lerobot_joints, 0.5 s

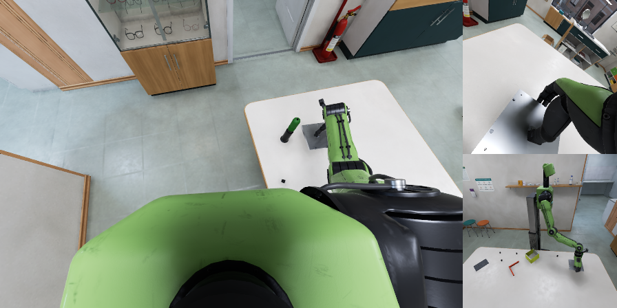R joints 18 29 58 -73 77, 475 -490 902, -3 16 -99, 8 -98 -16, 58, tips 15 8 124, 24 81 125, 6 82 126, -10 44 56. Torso joints 917. Base. Head -4 69. Camera 112 -6 1646, 36 -2 -93, -7 -100 0
{"j1.pos": 18.3, "j2.pos": 28.8, "j3.pos": 58.3, "j4.pos": -73.1, "j5.pos": 76.6, "grip.pos": 61, "thumb_x.pos": 14.6, "thumb_y.pos": 8.3, "thumb_z.pos": 124.3, "index_x.pos": 23.8, "index_y.pos": 81.2, "index_z.pos": 125.3, "middle_x.pos": 6.4, "middle_y.pos": 81.6, "middle_z.pos": 125.8, "ring_x.pos": -10.0, "ring_y.pos": 43.5, "ring_z.pos": 55.5, "t1.pos": 917.4, "forward.pos": 0.0, "left.pos": 0.0, "turn_left.pos": 0.0, "pan.pos": -3.8, "tilt.pos": 68.7}

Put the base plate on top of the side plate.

{"j1.pos": 20.4, "j2.pos": 26.5, "j3.pos": 58.6, "j4.pos": -73.2, "j5.pos": 73.4, "grip.pos": 44, "thumb_x.pos": 13.7, "thumb_y.pos": 35.2, "thumb_z.pos": 120.6, "index_x.pos": 22.8, "index_y.pos": 66.1, "index_z.pos": 123.1, "middle_x.pos": 5.6, "middle_y.pos": 67.5, "middle_z.pos": 122.1, "ring_x.pos": -10.0, "ring_y.pos": 43.6, "ring_z.pos": 55.6, "t1.pos": 917.6, "forward.pos": -125.5, "left.pos": -9.7, "turn_left.pos": 9.2, "pan.pos": -3.8, "tilt.pos": 68.8}
